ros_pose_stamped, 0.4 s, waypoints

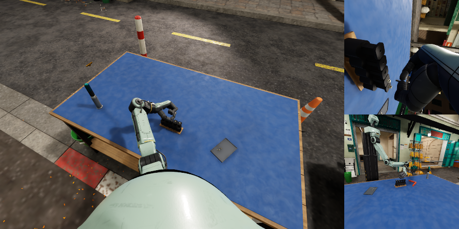R 649 -78 123, -42 -69 -59, 86 -51 -2, 0, tips 22 45 128, 25 67 131, 8 53 87, -13 49 77. Base. Camera 104 -7 874, 61 -6 -79, -10 -100 0
pose: {position: {x: 0.6494, y: -0.0785, z: 0.1234}, orientation: {x: 0.772, y: 0.447, z: -0.398, w: 0.215}}
gripper: {position: 0.0000}
thumb: {thumb_x: 0.0222, thumb_y: 0.0448, thumb_z: 0.1285}
index: {index_x: 0.0246, index_y: 0.0672, index_z: 0.1306}
middle: {middle_x: 0.0081, middle_y: 0.0526, middle_z: 0.0869}
ring: {ring_x: -0.0132, ring_y: 0.0491, ring_z: 0.0769}
base: {forward: 0.0000, left: 0.0000, turn_left: 0.000}

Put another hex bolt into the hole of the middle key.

pose: {position: {x: 0.6611, y: -0.0615, z: 0.1074}, orientation: {x: 0.769, y: 0.426, z: -0.418, w: 0.228}}
thumb: {thumb_x: 0.0222, thumb_y: 0.0455, thumb_z: 0.1282}
index: {index_x: 0.0244, index_y: 0.0674, index_z: 0.1305}
middle: {middle_x: 0.0081, middle_y: 0.0527, middle_z: 0.0871}
ring: {ring_x: -0.0132, ring_y: 0.0491, ring_z: 0.0770}
base: {forward: 0.0000, left: 0.0000, turn_left: -0.001}
